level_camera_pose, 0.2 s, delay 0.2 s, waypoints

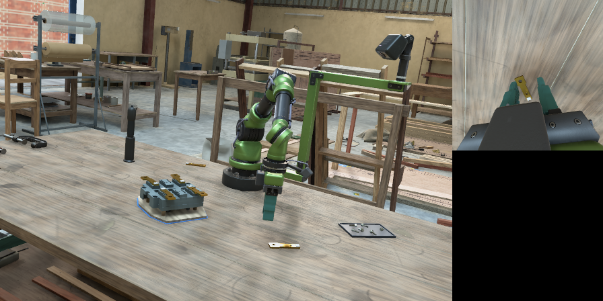R 163 447 1179, -1 100 0, 7 0 100, 37. Camera 532, 2 23 97, 99 -10 0
R541612545499600500507500600037

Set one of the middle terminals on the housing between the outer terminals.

R550618538500600500488500599039
